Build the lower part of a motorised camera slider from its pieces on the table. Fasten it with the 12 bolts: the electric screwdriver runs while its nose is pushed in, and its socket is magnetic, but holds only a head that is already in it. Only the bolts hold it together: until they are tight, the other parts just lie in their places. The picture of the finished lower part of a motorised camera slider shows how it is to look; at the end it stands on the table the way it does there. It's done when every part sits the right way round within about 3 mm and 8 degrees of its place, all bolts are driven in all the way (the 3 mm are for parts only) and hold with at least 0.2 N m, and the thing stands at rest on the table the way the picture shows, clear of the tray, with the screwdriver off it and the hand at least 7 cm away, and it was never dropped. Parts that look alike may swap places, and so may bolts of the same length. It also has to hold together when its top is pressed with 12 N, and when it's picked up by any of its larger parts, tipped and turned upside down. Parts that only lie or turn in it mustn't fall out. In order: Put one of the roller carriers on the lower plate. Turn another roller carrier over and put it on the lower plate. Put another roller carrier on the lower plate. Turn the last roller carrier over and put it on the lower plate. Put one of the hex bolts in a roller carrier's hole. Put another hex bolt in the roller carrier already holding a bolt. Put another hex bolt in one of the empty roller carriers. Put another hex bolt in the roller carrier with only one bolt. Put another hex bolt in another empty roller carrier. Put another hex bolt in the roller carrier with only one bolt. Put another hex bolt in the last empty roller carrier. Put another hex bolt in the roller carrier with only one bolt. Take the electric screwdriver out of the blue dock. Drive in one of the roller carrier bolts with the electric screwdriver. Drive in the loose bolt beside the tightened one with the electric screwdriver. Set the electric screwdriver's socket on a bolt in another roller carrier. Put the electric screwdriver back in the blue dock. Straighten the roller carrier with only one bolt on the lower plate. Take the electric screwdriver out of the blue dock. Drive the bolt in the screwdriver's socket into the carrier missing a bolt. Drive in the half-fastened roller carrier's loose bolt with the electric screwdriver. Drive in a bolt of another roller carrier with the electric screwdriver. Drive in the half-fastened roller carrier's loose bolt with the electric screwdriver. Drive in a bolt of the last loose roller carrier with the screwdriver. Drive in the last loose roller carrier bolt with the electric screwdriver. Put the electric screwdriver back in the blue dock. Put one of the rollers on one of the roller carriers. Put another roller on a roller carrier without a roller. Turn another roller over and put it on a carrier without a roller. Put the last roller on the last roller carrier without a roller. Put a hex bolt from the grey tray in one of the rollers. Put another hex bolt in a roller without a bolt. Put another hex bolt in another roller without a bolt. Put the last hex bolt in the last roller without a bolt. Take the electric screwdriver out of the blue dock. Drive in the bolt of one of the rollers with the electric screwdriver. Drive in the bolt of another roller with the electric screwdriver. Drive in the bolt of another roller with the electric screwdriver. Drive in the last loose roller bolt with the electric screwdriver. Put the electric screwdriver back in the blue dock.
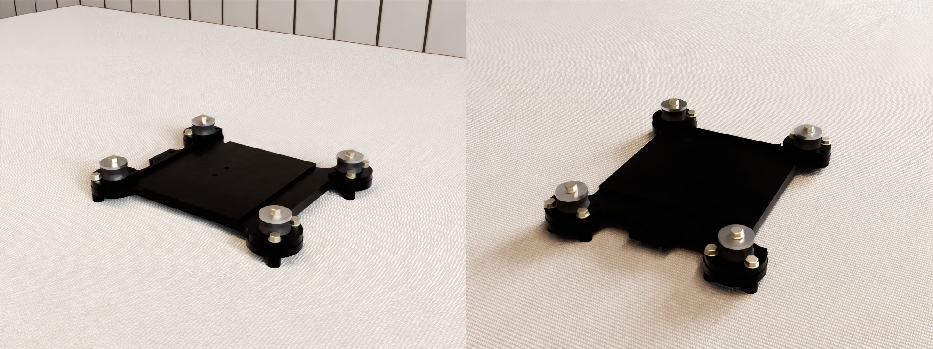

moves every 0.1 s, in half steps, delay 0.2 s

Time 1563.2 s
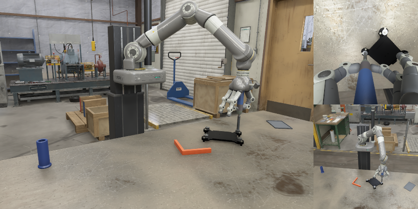C513 R607572537499600499408499460022t500475656i530594676m500520659r470594676e547446592

hold
hold
hold
hold
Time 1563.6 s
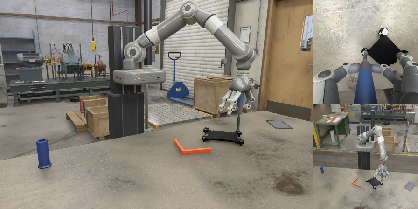C513 R607572537499600499408499460022t500475656i530594676m500520659r470594676e547446592

hold
hold
hold
hold
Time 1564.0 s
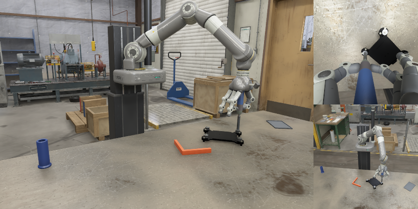C513 R607572537499600499408499460022t500475656i530594676m500520659r470594676e547446592

hold
R497522500502500499500
R489520496505500490500
R481518493509500482500
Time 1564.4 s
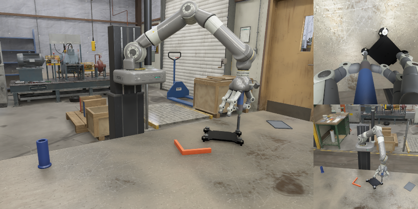C513 R606572537500600499408499460022t500475656i530594676m500520659r470594676e547446591

R475516489509500477500
R474516491509500477500
R475516489509500477500
R474516488511500475500
